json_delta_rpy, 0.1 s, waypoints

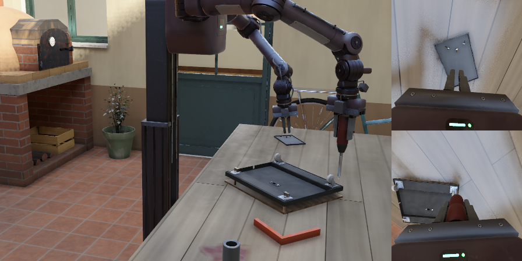R 595 -243 976, 0 1 -100, 85 -53 0, 35. L 376 377 813, 15 5 -99, 98 10 16, 9. Base. Camera 518 -1747 1367, -26 93 -26, 96 27 1

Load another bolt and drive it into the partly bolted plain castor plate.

{"right": {"position": {"x": -0.9, "y": 0.8, "z": -16.8}, "rotation": {"roll": 0.0, "pitch": -0.1, "yaw": 0.2}, "grip": 0.00}, "left": {"position": {"x": 4.6, "y": 43.0, "z": -18.6}, "rotation": {"roll": -4.4, "pitch": 8.6, "yaw": 19.9}, "grip": 0.09}, "base": {"forward": 0.0, "left": -0.1, "turn_left": 0.0}}
